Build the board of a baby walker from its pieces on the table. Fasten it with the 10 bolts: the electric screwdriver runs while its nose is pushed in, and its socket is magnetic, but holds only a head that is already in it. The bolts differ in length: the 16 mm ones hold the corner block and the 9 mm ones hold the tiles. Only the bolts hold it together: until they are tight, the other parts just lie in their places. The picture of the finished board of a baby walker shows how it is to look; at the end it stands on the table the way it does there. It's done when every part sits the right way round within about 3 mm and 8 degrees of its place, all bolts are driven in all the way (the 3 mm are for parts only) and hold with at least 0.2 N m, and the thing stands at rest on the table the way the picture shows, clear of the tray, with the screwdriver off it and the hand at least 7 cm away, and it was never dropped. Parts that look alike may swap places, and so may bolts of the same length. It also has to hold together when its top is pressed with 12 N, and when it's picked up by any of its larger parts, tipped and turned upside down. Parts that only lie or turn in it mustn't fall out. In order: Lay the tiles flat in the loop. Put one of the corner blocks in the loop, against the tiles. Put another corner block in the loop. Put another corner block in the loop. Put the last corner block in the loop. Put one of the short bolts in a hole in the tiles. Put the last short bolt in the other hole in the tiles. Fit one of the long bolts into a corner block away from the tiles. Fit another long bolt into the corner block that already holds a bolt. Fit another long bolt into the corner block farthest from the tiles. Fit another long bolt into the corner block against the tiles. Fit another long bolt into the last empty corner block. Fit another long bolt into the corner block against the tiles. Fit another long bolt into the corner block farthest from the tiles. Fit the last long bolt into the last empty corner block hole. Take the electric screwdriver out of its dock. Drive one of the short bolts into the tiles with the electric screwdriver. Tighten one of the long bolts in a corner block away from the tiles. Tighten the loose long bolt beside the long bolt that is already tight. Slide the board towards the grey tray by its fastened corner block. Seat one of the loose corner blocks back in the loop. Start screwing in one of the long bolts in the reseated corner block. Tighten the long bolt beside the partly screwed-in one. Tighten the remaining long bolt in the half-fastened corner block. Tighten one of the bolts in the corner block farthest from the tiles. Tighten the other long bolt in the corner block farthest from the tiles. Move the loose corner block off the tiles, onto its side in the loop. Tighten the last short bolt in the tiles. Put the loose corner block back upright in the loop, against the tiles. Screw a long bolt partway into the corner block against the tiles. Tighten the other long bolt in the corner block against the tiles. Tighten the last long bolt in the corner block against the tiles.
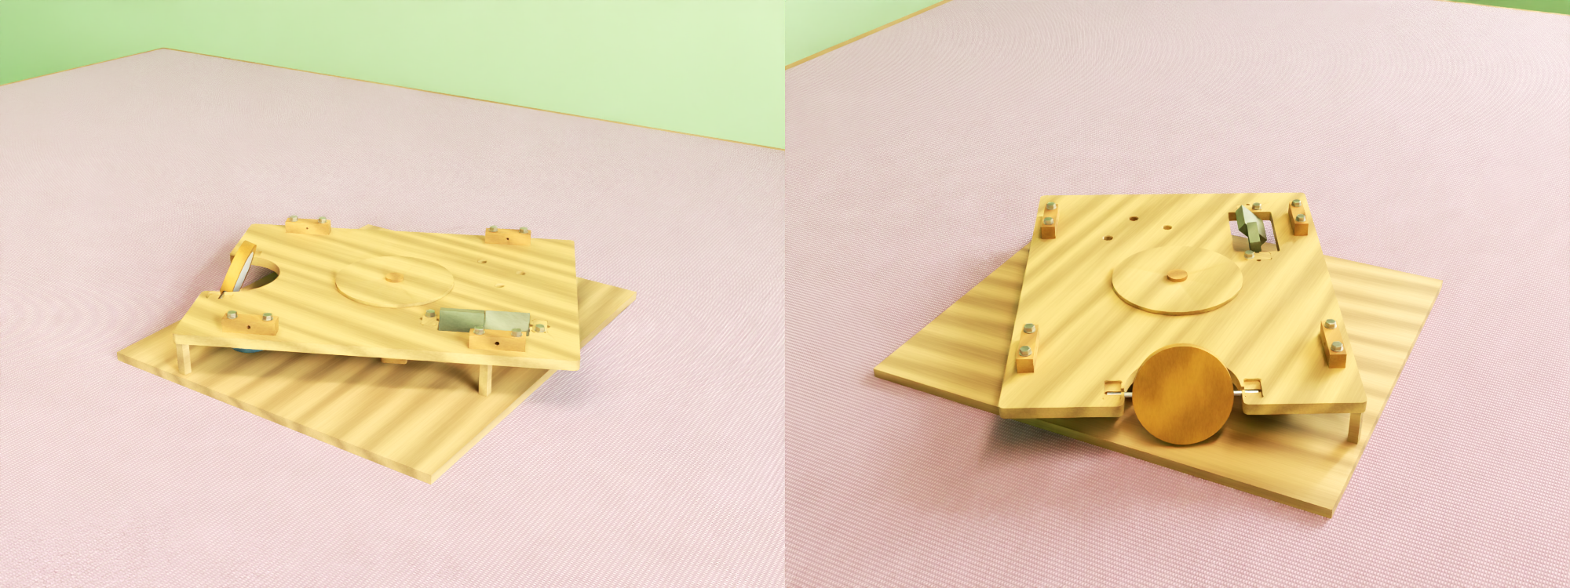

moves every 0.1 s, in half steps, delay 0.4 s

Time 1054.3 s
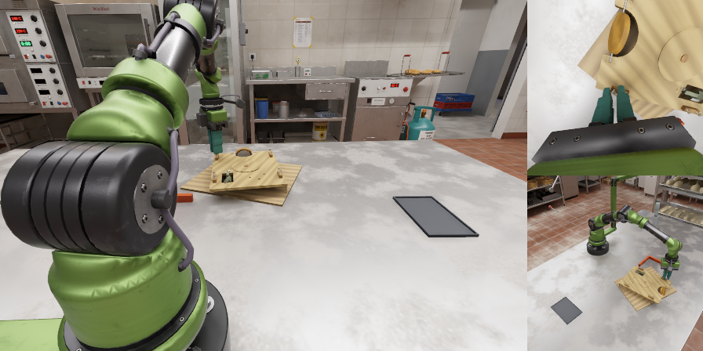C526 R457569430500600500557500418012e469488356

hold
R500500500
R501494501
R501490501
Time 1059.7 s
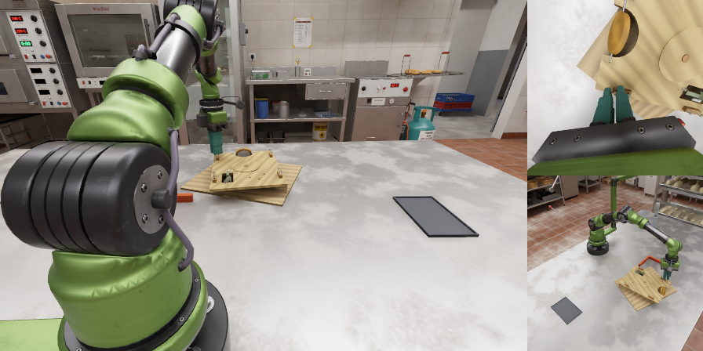C526 R457570430500600500557500418010e468489356

hold
hold
hold
hold
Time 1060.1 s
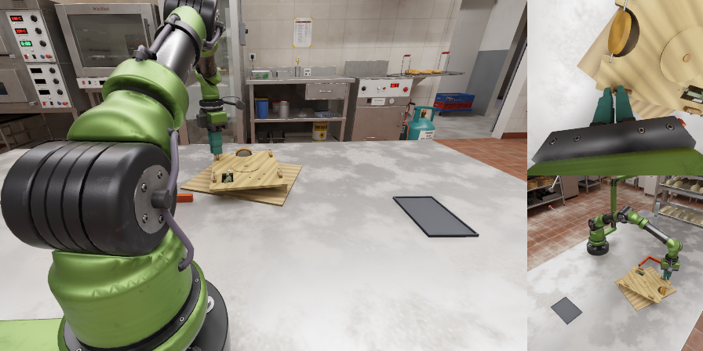C526 R457570430500600500557500418010e468489357

hold
R501498499
hold
hold
hold
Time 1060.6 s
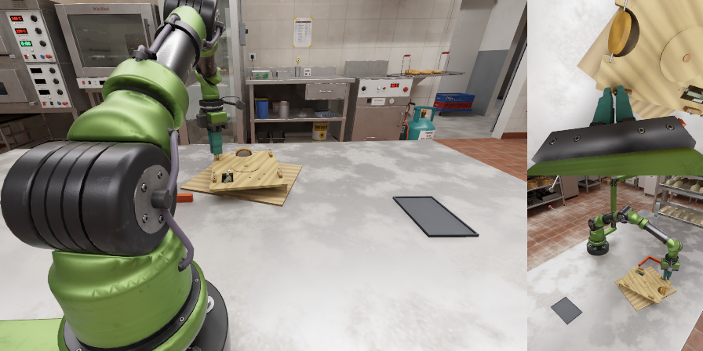C526 R457570430500600500557500418010e468489356

hold
hold
R499500499500500500497
hold
R500500500500500500508
R500500500500500500497
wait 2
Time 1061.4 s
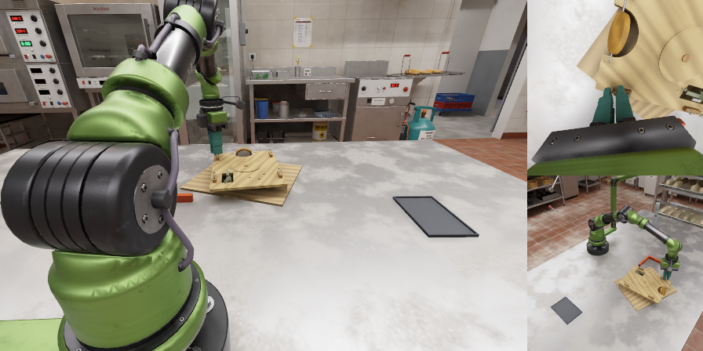C526 R457570430500600500557500418010e468489356

hold
R500500500500500500508
hold
hold
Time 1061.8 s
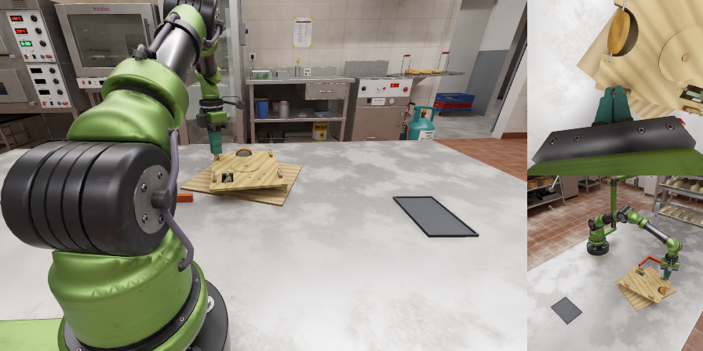C526 R457570430500600500557500418006e468489356

hold
hold
hold
hold
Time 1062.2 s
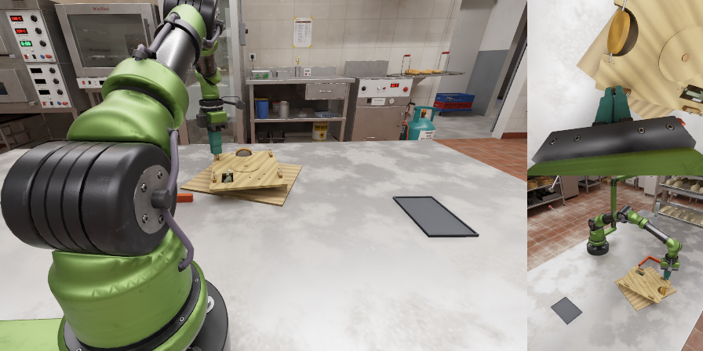C526 R457570430500600500557500418006e468489356

hold
hold
R500500500500500500515
R500500500500500500504
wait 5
